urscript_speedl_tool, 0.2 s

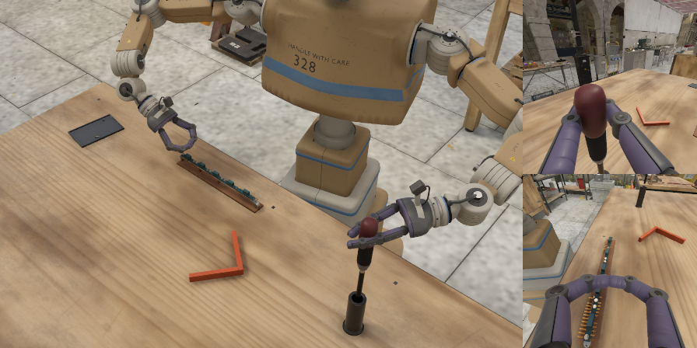R -207 1068 1294, 71 51 -49, -57 0 -82, 0, tips 0 -7 129, 0 4 130. L 169 870 806, -98 12 -14, -14 -1 99, 8, tips 0 -14 147, 0 -38 157. Base. Camera 1178, -1 67 74, 100 1 0

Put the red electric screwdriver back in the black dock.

speedl(in_tool([0.000, 0.000, 0.000, 0.00, 0.00, 0.00]), a=5) # right
rq_move(255) # right
set_thumb([0.000, 0.000, 0.000]) # right
set_index([0.000, 0.000, 0.000]) # right
speedl(in_tool([-0.015, -0.001, 0.006, 0.00, 0.00, 0.00]), a=5) # left
rq_move(255) # left
set_thumb([0.000, 0.000, 0.000]) # left
set_index([0.000, 0.005, -0.002]) # left
set_base([0.000, 0.000, 0.00])
